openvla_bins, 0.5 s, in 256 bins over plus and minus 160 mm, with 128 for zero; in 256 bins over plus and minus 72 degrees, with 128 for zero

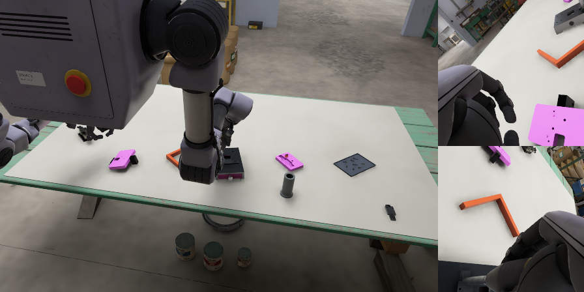R 11 -14 1220, 21 65 73, -88 -20 43, 24, tips 15 22 124, 22 63 125, 5 60 125, -11 55 122, -36 83 110. L -453 -35 1259, 13 75 65, -78 48 -40, 1, tips 15 -35 108, 22 -58 109, 5 -43 74, -11 -40 66, -27 -37 60. Base. Camera 827, 1 -82 -58

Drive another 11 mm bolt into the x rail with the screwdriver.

128 129 129 128 129 128 25 128 128 128 128 128 128 128 128 128 128 128 128 128 128 128 128 128 128 128 128 128 2 128 128 128 128 128 128 128 128 128 128 128 128 128 128 128 128 128 128
